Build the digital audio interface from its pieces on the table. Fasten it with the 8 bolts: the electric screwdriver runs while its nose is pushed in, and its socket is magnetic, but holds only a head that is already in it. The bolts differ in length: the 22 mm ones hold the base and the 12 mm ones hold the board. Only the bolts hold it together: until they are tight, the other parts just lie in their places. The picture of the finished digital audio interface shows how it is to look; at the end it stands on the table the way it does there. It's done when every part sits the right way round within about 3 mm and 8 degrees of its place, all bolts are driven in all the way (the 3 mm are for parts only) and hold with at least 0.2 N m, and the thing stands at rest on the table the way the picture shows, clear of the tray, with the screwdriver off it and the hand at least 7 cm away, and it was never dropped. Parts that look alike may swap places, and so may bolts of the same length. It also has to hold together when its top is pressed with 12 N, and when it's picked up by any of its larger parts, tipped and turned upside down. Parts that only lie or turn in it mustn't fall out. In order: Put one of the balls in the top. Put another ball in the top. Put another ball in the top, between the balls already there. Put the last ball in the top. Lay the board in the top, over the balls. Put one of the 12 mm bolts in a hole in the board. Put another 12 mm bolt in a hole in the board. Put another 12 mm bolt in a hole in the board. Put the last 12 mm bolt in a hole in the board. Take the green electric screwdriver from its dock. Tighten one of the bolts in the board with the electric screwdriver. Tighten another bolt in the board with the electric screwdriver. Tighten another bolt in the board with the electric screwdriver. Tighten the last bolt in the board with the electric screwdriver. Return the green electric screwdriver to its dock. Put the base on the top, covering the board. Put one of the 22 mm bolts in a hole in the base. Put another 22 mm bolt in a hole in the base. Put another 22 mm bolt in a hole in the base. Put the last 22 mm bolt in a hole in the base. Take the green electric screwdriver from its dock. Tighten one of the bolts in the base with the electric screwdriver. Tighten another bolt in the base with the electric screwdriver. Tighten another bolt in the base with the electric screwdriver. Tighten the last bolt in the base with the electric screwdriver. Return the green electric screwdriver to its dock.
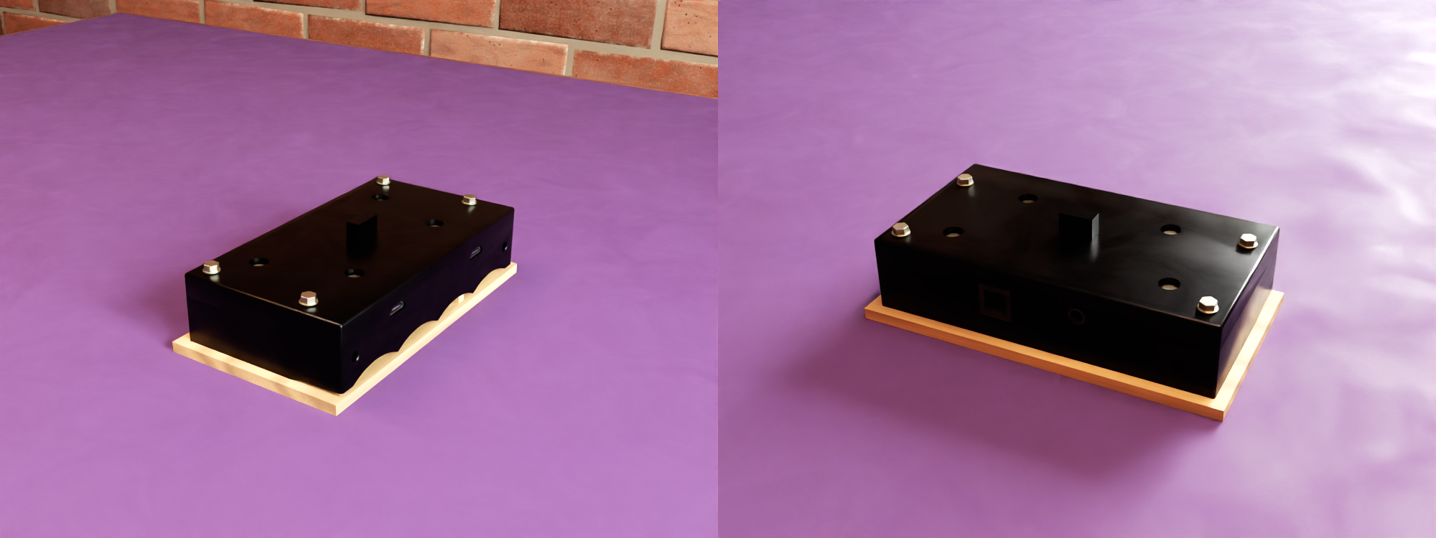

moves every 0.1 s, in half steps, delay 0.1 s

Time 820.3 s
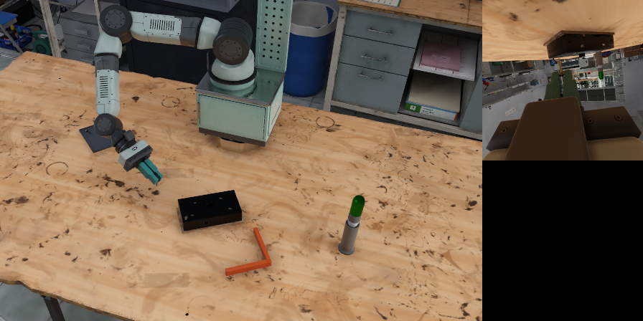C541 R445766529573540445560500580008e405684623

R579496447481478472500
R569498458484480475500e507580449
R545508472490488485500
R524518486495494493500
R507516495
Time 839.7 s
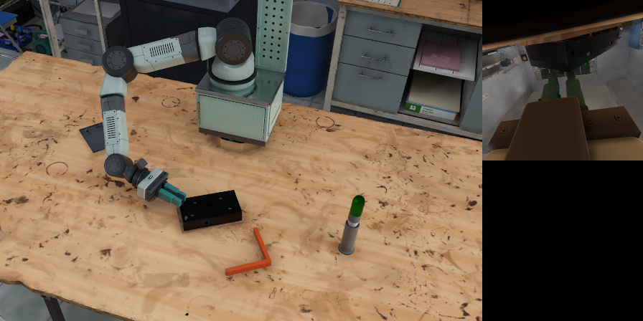C541 R462773517588516455545500589015e407710605

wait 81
R496490503
R490480506
R476472519502508505500
R464472537508520511500
R446482557513532518500
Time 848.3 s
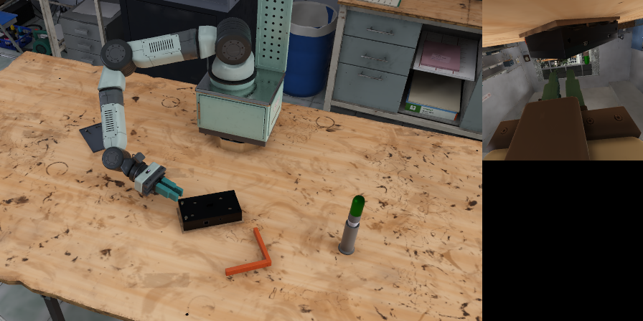C541 R459768520585519452549501587014e406706608

R436496568516540525500
R431502576520544527500e507430620
R429502580521544525504
R430504578523544521500
R430508578525544521500
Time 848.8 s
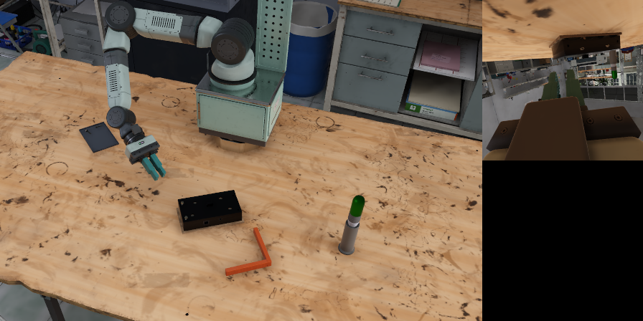C541 R442767539556544430578502563018e406688637

R426508582528546520497
R428506582528546515500
R426506585529546514500
R429508584530544512500
R427510588534546509500
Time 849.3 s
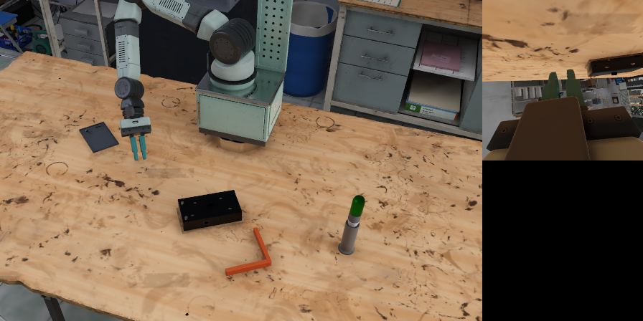C541 R422769561516569429596504526015e415670656

R427512588533546507500
R429512589532546504500
R431512590533546502500
R431512592533548498500
R432512595532548495500
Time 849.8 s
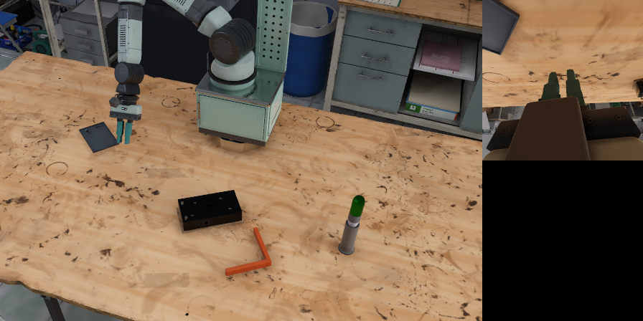C541 R403772585488587453599506485015e422654656

R438512594532546492500
R437514595533546490500
R439516595533546486500
R440518593531548485500e482492328
R442514585528546486500e483518334
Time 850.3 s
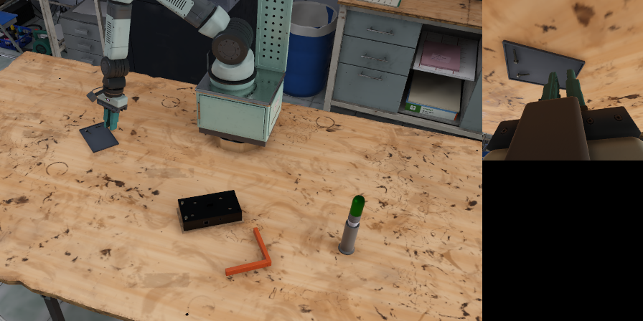C541 R387776610483598486584507447015e421642632

R450514580526542485500
R463506560521530486500
R476504539514520492500
R489504519507510495500
R496502507
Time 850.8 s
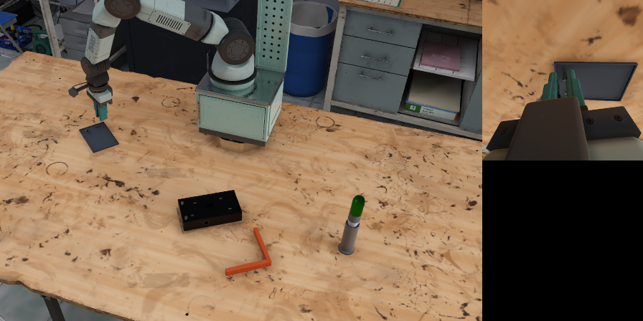C541 R377778626492599507566510426015e418650600

hold
R500502500502500501500
hold
hold
hold
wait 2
